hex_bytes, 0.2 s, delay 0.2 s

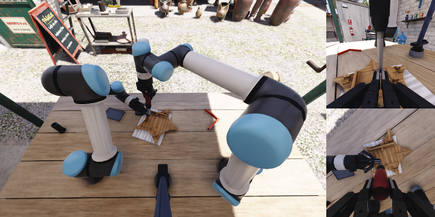R -91 555 494, 0 100 -2, 83 -1 -56, 34. L -109 757 503, 82 13 -56, -57 0 -82, 2. Camera 855, 0 81 59, 100 0 0

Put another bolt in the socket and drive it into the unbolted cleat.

8017FF804800800800FFF800800800800800800FFF
